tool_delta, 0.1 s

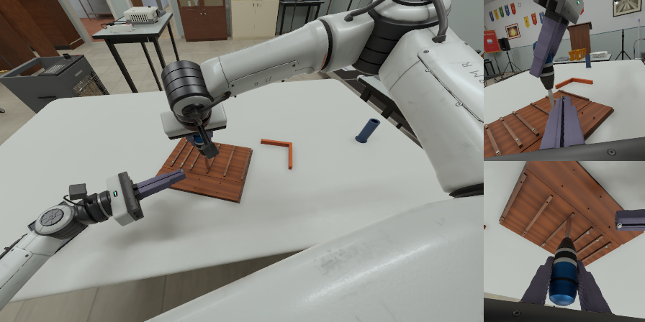R -126 335 367, -17 84 51, -95 0 -32, 37. L -180 387 271, 81 13 57, 58 0 -82, 2. Base. Head -20 50. Camera 492, 0 77 64, 100 0 0

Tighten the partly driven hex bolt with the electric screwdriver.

R503500504500500500490 L500500500500500500498 B500500500
